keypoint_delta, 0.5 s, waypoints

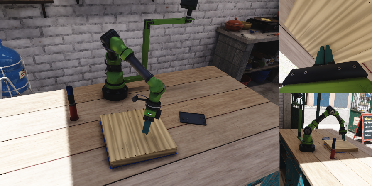R 62 663 701, -18 96 -21, 20 25 95, 6. Camera 751, 3 55 84, 100 -5 0

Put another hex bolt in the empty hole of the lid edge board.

R377498389545512526563502504
